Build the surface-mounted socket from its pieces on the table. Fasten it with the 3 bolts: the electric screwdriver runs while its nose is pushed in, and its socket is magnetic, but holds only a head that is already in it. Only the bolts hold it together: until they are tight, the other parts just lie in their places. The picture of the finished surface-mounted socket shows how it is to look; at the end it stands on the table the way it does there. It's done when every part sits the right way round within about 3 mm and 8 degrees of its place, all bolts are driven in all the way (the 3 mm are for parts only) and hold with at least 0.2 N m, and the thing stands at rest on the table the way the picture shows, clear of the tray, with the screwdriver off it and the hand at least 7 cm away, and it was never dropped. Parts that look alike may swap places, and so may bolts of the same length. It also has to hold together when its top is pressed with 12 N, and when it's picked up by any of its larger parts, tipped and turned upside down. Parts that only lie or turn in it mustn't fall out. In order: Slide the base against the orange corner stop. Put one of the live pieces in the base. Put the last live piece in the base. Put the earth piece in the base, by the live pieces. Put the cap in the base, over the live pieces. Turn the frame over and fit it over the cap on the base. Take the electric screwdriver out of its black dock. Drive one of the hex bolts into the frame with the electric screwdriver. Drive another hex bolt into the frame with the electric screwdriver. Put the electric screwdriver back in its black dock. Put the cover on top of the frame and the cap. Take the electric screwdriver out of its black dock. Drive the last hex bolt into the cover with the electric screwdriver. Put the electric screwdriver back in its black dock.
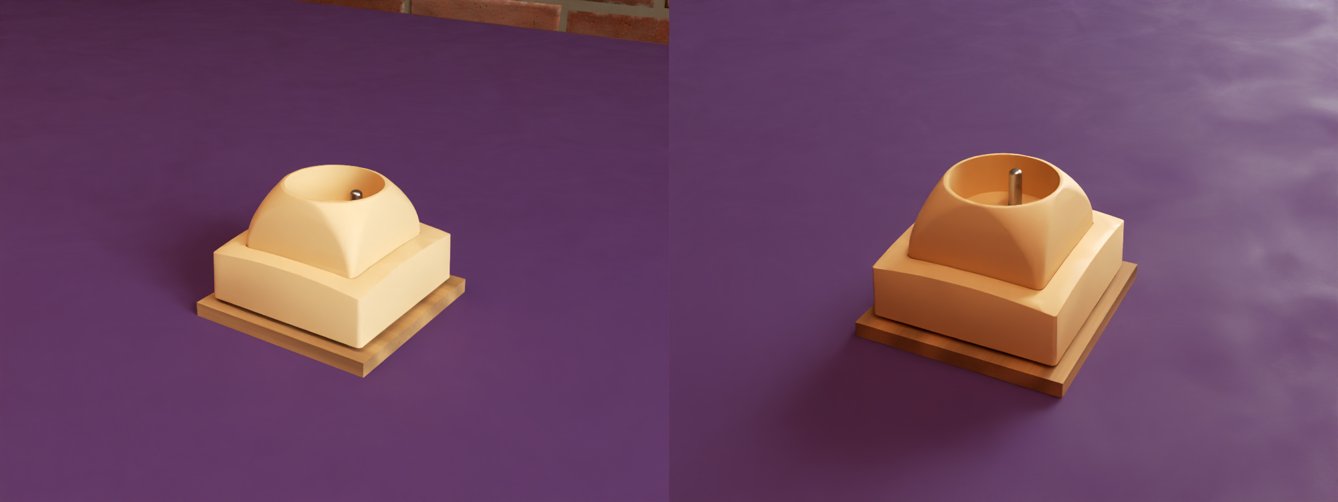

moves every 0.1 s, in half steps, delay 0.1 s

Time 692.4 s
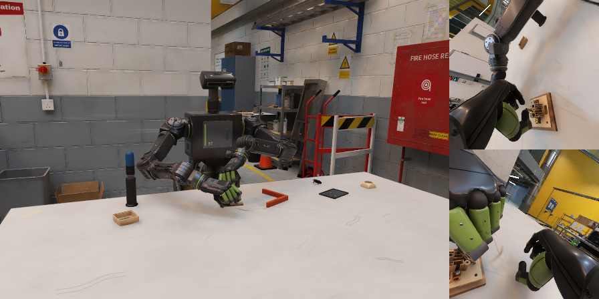C511 R509611538550586498579454459009t517530607i518565608m506544574r490540566l479539560e417590604 L508607567513593466577513563004t518467606i518439608m506456574r490460566l479461559e576580647

L504512494499500509500
L503510497500500504500
L502506499
hold
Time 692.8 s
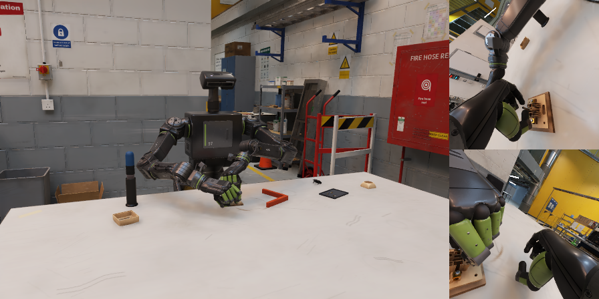C511 R509611538550586498579454459009t517530607i518565608m506544574r490540566l479539560e417590604 L508610566509594466576516563004t518467606i518439608m506456574r490460566l479461559e576582648

L501500502
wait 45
Lt500499499i500502499
Lt500496498i500504498m500500497r500500497l500499498
Ll500500497
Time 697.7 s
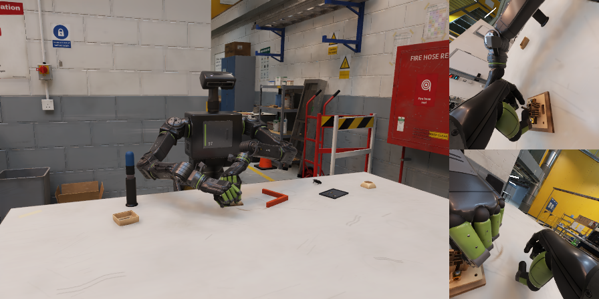C511 R509611538550586498579454459009t517530607i518565608m506544574r490540566l479539560e417590604 L508610566509593466576516563003t518467606i518440607m506456574r490460566l479461559e576583648

Lm500500497r500500497
Lm500500497r500500497l501500498
Lt500499500i500501500m500500497r500500497l501499498
Lt500499500i500501500m500500497r500500497l501499498
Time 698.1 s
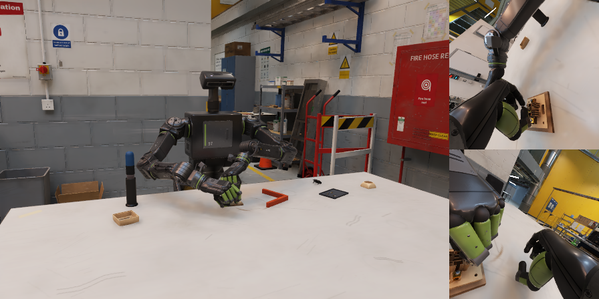C511 R509611538550586498579454459009t517530607i518565608m506544574r490540566l479539560e417590604 L508610566509593466576516563000t518463604i519443606m506456570r490460562l479461556e576583648

Lt500499500i500502500m500500497r500500497l500500498
Lt500498500m500500497r500499498l500500498
Lm500500497l500499498
Lt500498500i500501500m500499498r499499499
Li500502500r499499499l500499499
